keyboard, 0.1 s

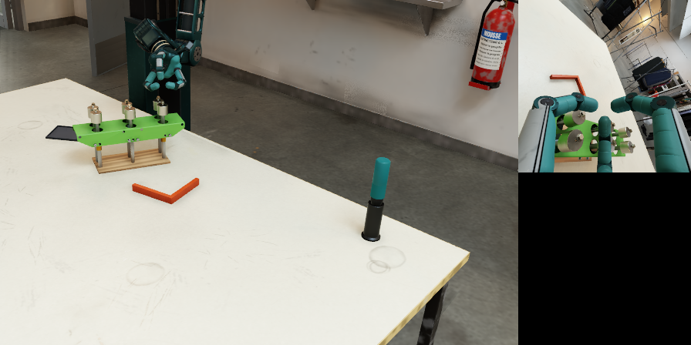R -250 574 1617, 4 29 -96, -91 -38 -15, 22, tips 0 -20 137, 16 9 136, -17 10 136. Base. Camera 1572, 2 46 89, 100 -5 0

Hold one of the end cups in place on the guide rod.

> r3 i3 e5 l3
